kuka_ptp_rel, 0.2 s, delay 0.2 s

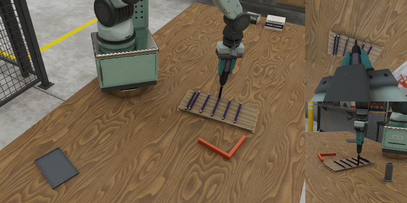R joints -35 45 37 109 -39 40 -74, 206 380 164, -2 0 -100, 18 98 -1, 30. Camera 1068 -148 809, -74 19 -65, 24 97 1

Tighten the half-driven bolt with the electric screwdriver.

PTP_REL {A1 -2.18, A2 4.83, A3 0.79, A4 -9.88, A5 3.16, A6 11.52, A7 -3.57}
GRIP(0.0)
